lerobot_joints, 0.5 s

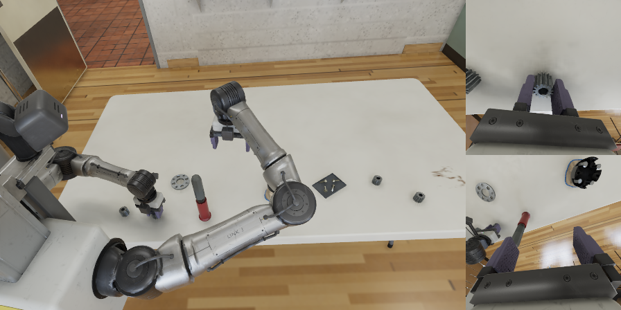R joints 103 62 -74 104 -77 115 -134, 460 -361 325, 0 0 -100, 0 -100 0, 94. L joints 76 9 -94 112 75 -90 100, 357 -60 30, 0 0 -100, -7 -100 0, 31. Torso joints 206. Base. Camera -167 -517 940, 68 17 -72, 18 -98 -6
{"right_j1.pos": 102.6, "right_j2.pos": 62.2, "right_j3.pos": -73.9, "right_j4.pos": 104.5, "right_j5.pos": -76.5, "right_j6.pos": 114.5, "right_j7.pos": -133.9, "right_grip.pos": 100, "left_j1.pos": 76.0, "left_j2.pos": 9.1, "left_j3.pos": -93.6, "left_j4.pos": 112.1, "left_j5.pos": 75.1, "left_j6.pos": -90.0, "left_j7.pos": 99.5, "left_grip.pos": 33, "t1.pos": 206.5, "forward.pos": 0.0, "left.pos": 0.0, "turn_left.pos": 0.0}

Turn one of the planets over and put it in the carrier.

{"right_j1.pos": 101.2, "right_j2.pos": 59.8, "right_j3.pos": -76.4, "right_j4.pos": 96.6, "right_j5.pos": -65.5, "right_j6.pos": 109.1, "right_j7.pos": -135.2, "right_grip.pos": 87, "left_j1.pos": 79.8, "left_j2.pos": 11.4, "left_j3.pos": -88.1, "left_j4.pos": 116.2, "left_j5.pos": 74.2, "left_j6.pos": -86.9, "left_j7.pos": 100.3, "left_grip.pos": 22, "t1.pos": 203.8, "forward.pos": 0.0, "left.pos": 0.0, "turn_left.pos": 0.0}
